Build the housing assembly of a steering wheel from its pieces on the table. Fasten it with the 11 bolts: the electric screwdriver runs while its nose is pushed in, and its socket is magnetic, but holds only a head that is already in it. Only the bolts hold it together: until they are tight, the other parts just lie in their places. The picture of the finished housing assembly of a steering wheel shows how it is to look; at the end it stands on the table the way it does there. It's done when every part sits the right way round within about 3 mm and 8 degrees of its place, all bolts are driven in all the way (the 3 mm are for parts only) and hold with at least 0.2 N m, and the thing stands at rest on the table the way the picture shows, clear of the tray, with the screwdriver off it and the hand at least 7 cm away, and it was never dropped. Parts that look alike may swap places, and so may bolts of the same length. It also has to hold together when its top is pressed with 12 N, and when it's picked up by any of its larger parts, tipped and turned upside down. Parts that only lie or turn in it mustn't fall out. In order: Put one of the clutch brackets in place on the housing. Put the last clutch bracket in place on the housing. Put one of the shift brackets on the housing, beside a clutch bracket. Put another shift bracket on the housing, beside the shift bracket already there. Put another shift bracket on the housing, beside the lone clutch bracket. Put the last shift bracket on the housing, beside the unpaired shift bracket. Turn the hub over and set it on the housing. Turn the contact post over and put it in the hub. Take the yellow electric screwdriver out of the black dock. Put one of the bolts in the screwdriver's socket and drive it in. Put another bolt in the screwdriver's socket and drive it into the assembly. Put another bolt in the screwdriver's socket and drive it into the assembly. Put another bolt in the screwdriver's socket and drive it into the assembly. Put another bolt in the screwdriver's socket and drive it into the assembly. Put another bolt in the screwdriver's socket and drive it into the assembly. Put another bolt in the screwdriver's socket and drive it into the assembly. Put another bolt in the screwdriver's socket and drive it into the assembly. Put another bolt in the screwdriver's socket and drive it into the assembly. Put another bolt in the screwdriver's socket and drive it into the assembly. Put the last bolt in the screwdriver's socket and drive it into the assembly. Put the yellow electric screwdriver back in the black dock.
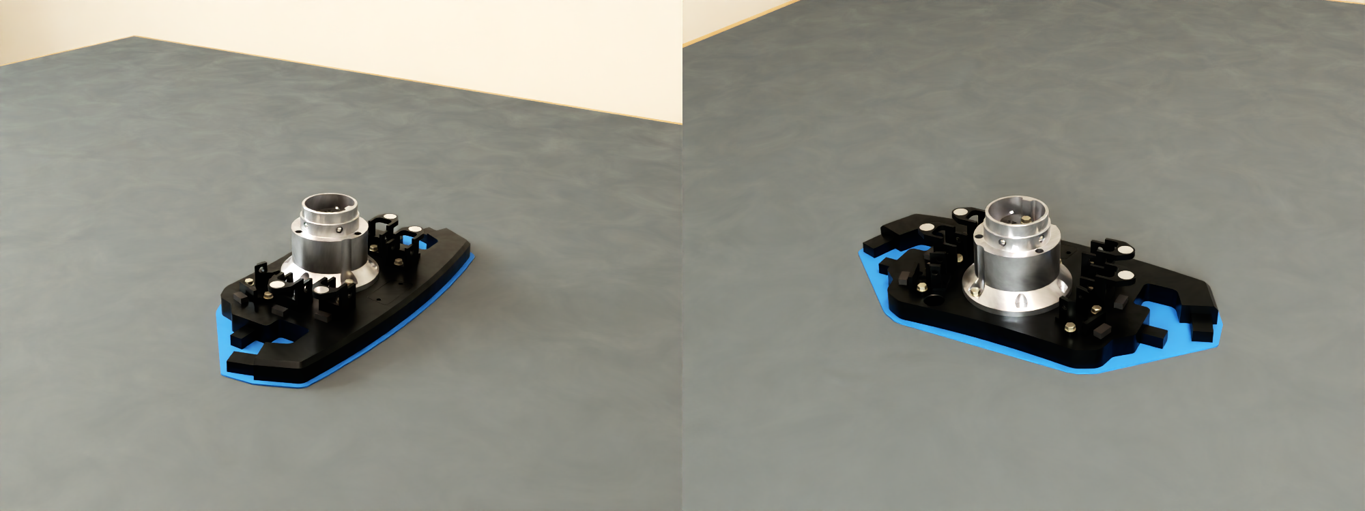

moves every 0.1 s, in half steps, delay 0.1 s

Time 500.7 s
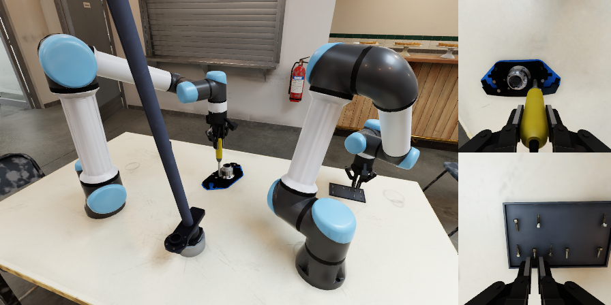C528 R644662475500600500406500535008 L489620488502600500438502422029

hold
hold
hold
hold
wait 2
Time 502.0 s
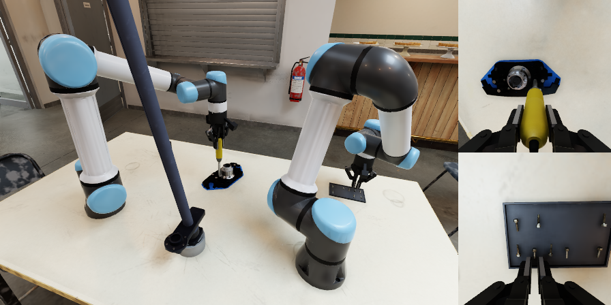C528 R644662475500600500406500535008 L489620488502600500438502422029

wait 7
L499500502
L499504504
L499506504
L499506502
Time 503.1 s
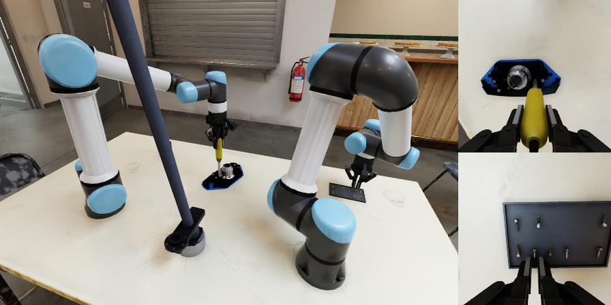C528 R644662475500600500406500535008 L489620488502600500438501422029

hold
hold
hold
hold
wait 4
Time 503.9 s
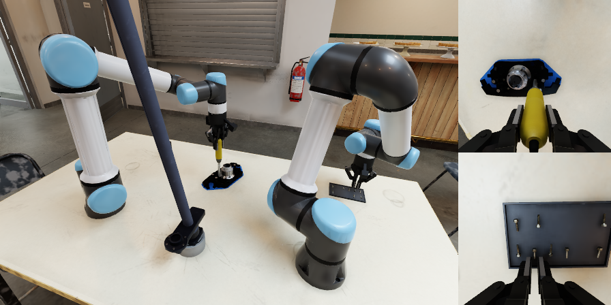C528 R644662475500600500406500535008 L488621488502600500438502422029

hold
hold
L501498498
hold
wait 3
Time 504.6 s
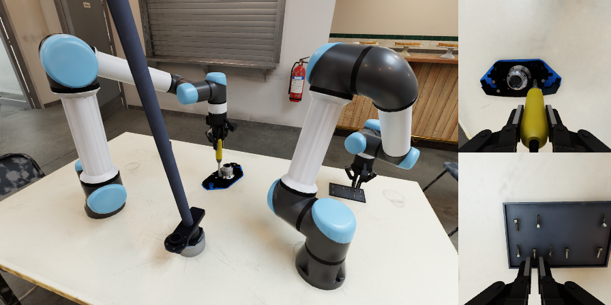C528 R644662475500600500406500535008 L489621488502600500438502422029

hold
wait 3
L500500500
L500502500
L500504500
